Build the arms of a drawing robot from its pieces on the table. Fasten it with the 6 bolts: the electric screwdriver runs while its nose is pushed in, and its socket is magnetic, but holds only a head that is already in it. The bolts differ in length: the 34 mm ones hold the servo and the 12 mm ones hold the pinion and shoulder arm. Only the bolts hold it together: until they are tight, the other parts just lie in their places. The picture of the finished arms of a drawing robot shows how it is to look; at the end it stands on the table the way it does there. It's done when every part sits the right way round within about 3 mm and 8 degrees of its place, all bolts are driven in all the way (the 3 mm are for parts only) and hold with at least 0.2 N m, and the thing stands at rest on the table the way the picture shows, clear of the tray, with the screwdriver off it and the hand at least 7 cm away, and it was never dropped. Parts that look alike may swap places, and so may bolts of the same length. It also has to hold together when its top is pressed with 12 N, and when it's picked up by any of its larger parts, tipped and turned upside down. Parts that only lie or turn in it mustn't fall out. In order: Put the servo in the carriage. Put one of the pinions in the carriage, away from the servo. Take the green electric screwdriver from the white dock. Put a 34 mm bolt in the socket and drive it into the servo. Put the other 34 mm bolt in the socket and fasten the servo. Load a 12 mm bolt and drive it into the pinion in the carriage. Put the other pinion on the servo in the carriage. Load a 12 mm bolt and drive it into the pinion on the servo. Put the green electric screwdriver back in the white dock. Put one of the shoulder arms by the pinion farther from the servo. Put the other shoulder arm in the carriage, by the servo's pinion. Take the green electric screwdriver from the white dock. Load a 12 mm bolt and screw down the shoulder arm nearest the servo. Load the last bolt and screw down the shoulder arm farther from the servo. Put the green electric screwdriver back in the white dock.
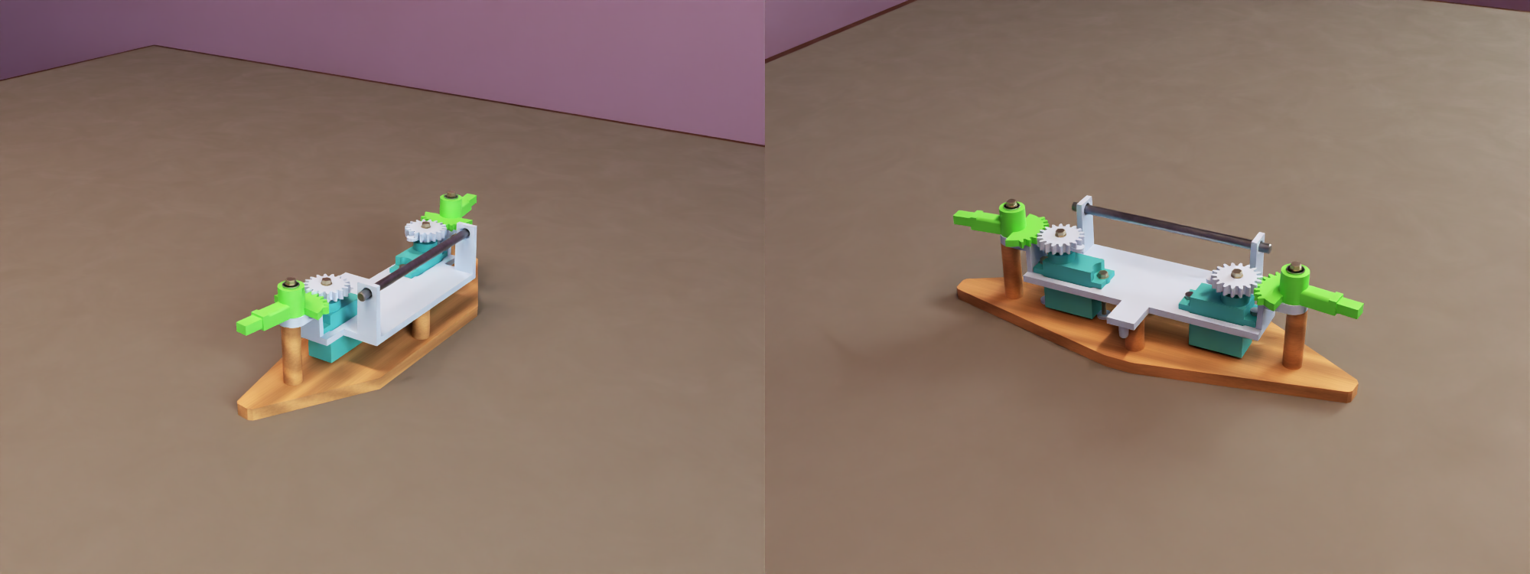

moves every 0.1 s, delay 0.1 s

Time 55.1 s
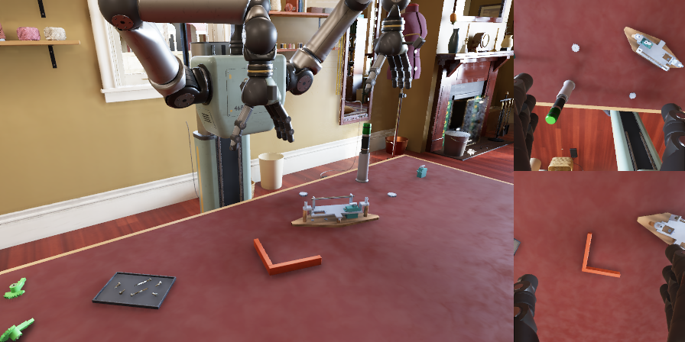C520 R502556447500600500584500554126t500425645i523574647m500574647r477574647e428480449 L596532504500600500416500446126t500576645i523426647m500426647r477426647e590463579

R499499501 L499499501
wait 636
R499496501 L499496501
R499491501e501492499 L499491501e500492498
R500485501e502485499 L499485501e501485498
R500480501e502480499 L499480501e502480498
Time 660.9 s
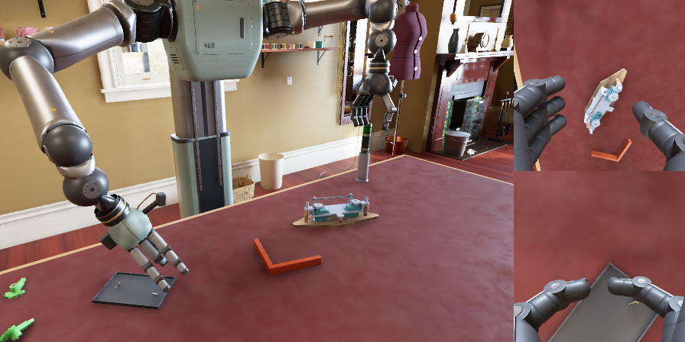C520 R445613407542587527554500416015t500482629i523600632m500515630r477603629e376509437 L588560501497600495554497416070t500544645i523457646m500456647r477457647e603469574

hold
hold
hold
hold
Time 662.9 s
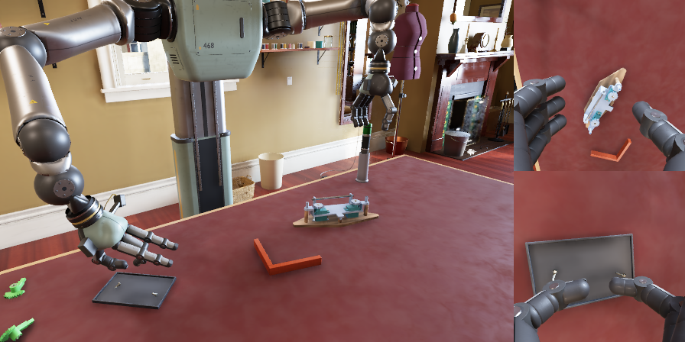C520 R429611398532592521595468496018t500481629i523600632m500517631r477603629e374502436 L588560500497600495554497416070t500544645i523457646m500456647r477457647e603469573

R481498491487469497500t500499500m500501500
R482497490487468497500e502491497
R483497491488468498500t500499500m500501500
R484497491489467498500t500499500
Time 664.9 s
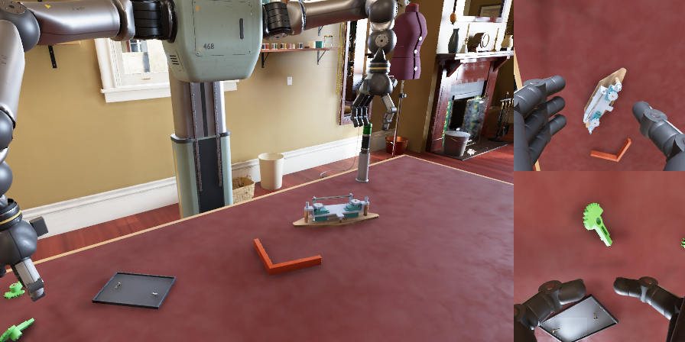C520 R390608375503600503417501555025t500478629i523600632m500521630r477603629e376491433 L588560500497600495554497416070t500544645i523457646m500456647r477457647e602469573

R486503493497473502500e505507498
R490505495498480502500
R493509498499488502500
R498508500499494501500
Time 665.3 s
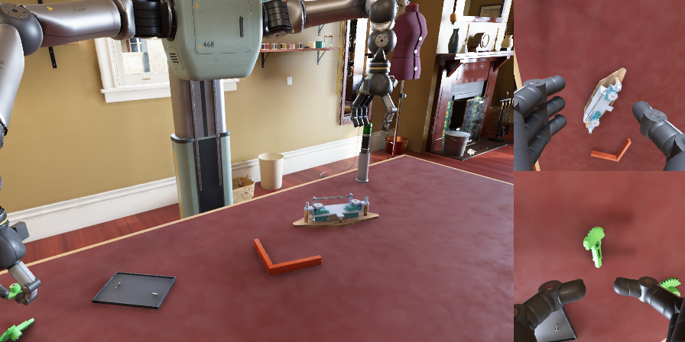C520 R386611372500600501404499527025t500478629i523600632m500521630r477603629e378493432 L588560500497600495554498416070t500544645i523457646m500456647r477457647e603469573

R500506501
hold
hold
hold
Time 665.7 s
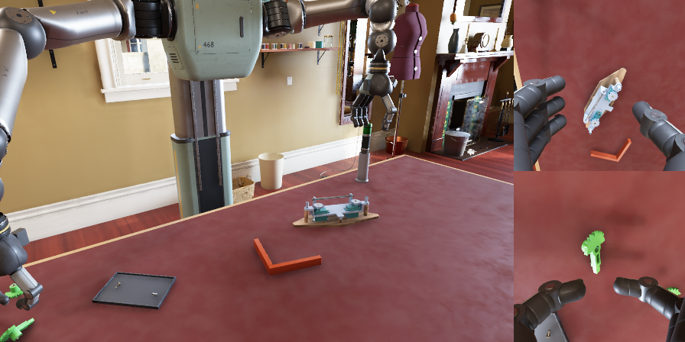C520 R386613372499600501403499525025t500478629i523600632m500521630r477603629e379494432 L588560500497600495554497416070t500544645i523457646m500456647r477457647e603469573

hold
hold
R500499501
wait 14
R500501501
R500505501
R501511501
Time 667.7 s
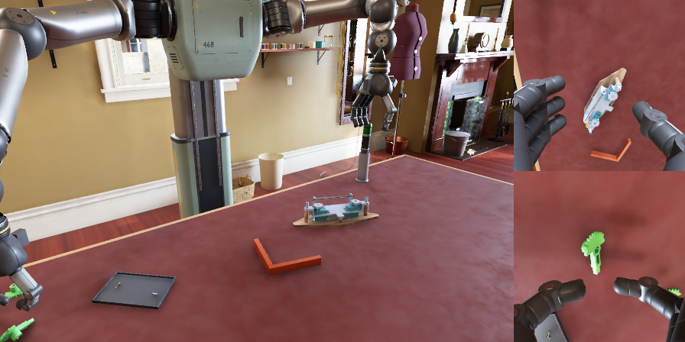C520 R386615372499600501403499525025t500478629i523600632m500521630r477603629e380495432 L588560500497600495554497416070t500544645i523457646m500456647r477457647e603469573

R501517501
R502519501
R502519502499500499500
R501517502
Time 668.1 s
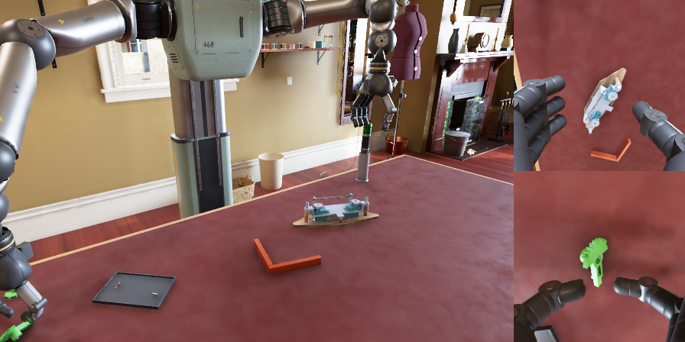C520 R386623372500600500403500525025t500478629i523600632m500521630r477603629e384501431 L588560500497600495554498416070t500544645i523457646m500456647r477457647e603469573

R500514502
R501509501
R500504501
R500501501
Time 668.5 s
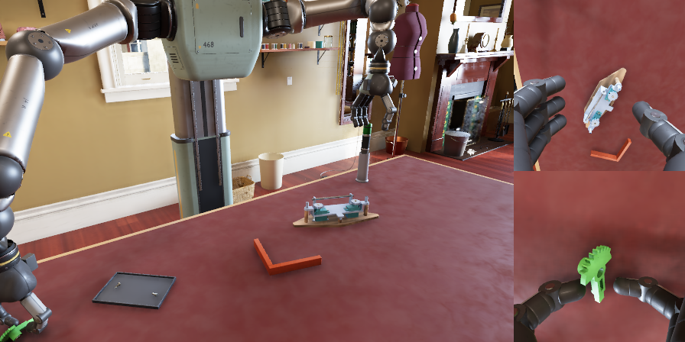C520 R386627372500600500403500525025t500478629i523600632m500521630r477603629e386505431 L588560500497600495554497416070t500544645i523457646m500456647r477457647e603469573

Ri500502498
R500499501i500502498
Ri500503498
Ri500503497
Rt500502500m500498500
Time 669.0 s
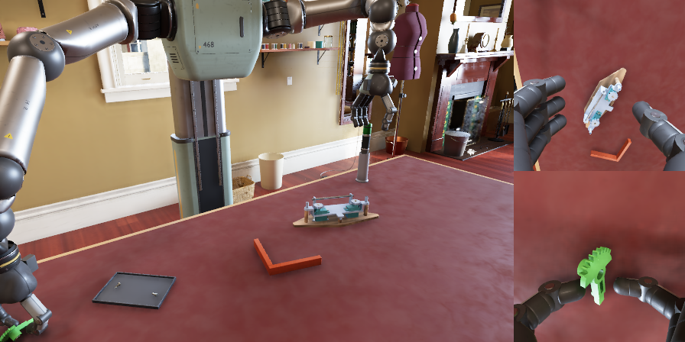C520 R386628372500600500403500525025t500478629i523601630m500521630r477603629e387505431 L588560500497600495554497416070t500544645i523457646m500456647r477457647e603469573

Rt500500501m500499500
R500500502t500502500i500499501m500497499r500499501
Rt500505498i500495504m500493497r500496503
Rt500508496i500494505m500488494r500494505
Rt500508497i500494505m500489495r500494505
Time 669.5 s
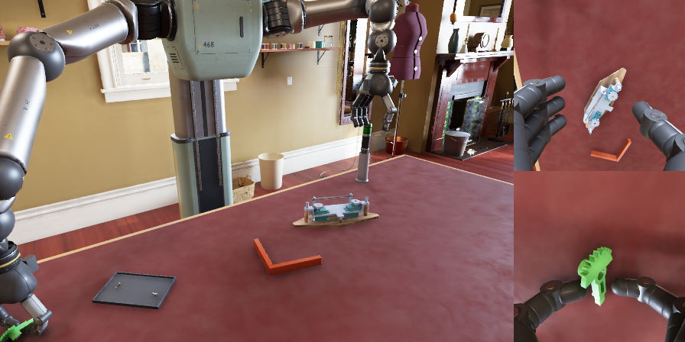C520 R386628372500600500403500525017t500481628i523600631m500516628r477601631e387506431 L588560500497600495554497416070t500544645i523457646m500456647r477457647e603469573

Rt500506498i500494505m500492497r500494505
Rt500505499i500494505m500494499r500494505
Rt500505499i500494505m500493498r500494505
Rt500506499i500494505m500492497r500494505
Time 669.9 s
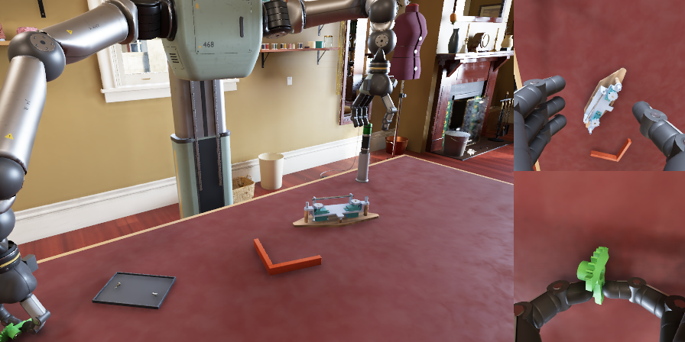C520 R386627372499600500403499525006t500486626i523598633m500510627r477599633e387505431 L588560500497600495554497416070t500544645i523457646m500456647r477457647e603469573

Rt500506499i500494505m500491496r500493506
Ri500493505m500490495r500491506
Rt500505499i500491506m500489494
Rt500505499i500492506r500494505
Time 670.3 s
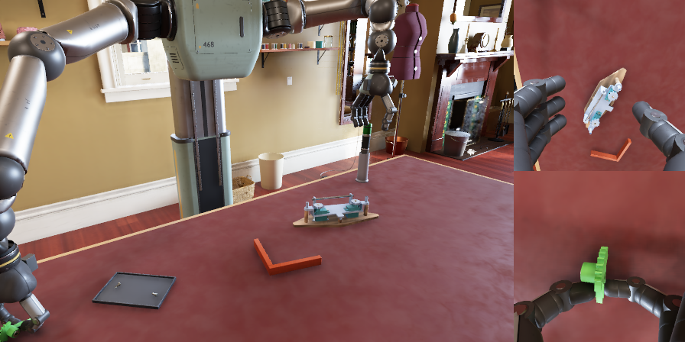C520 R386627372499600500403499525004t500488626i523596635m500510629r477596635e387505431 L588560501497600495554497416070t500544645i523457646m500456647r477457647e603469573

R503501500i500493505m500488493r500493505
R503498500t500506498
R503495501r500493505
R503490501r500493504
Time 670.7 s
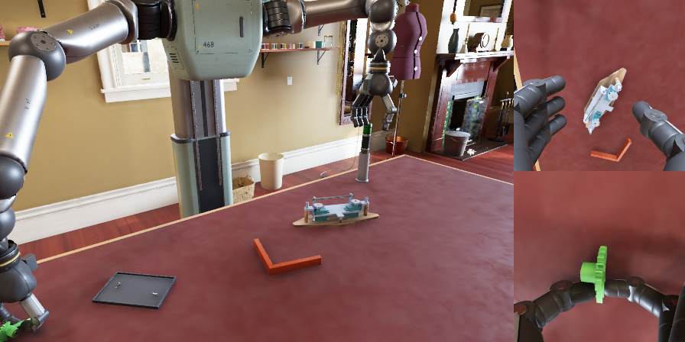C520 R386626372499600500403499525004t500488627i523592637m500510629r477593637e386504431 L588560500497600495554497416070t500544645i523457646m500456647r477457647e603469573

R502486502r500493504
R500487502t500505499m500487492r500493504
R499491502r500493504
R499494501r500494503
